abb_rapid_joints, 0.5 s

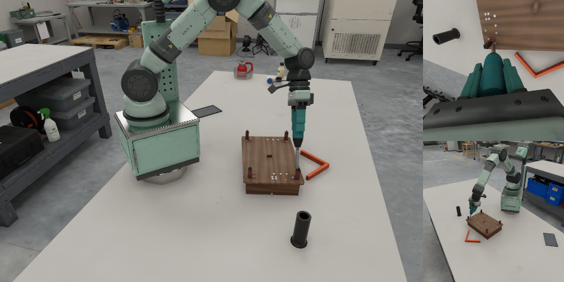R joints -66 41 0 95 -32 51 26, 293 404 222, 36 -19 -91, -81 43 -41, 36. Camera 920 -245 697, -76 39 -52, 46 89 -2
MoveAbsJ [-65.9,41.0,0.1,94.7,-31.8,50.5,25.7], vmax, fine, tool0;
g_MoveTo 36.5;

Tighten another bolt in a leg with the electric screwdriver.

MoveAbsJ [-51.4,34.1,7.9,92.2,-20.2,54.6,7.7], vmax, fine, tool0;
g_MoveTo 0.0;
